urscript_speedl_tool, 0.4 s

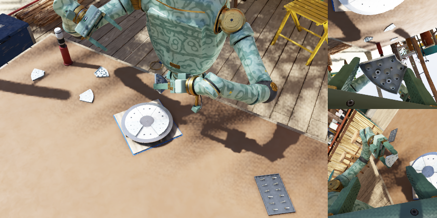R -191 605 884, 80 38 -46, -59 60 -54, 81. L 1 757 791, -76 44 47, -64 -50 -58, 77. Base. Camera 976, 0 75 66, 100 0 0

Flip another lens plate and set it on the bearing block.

speedl(in_tool([-0.037, 0.097, 0.104, 0.35, 0.50, -0.28]), a=5) # right
rq_move(66) # right
speedl(in_tool([-0.097, 0.139, 0.129, -0.39, -0.59, -0.11]), a=5) # left
rq_move(89) # left
set_base([0.000, 0.000, 0.000])
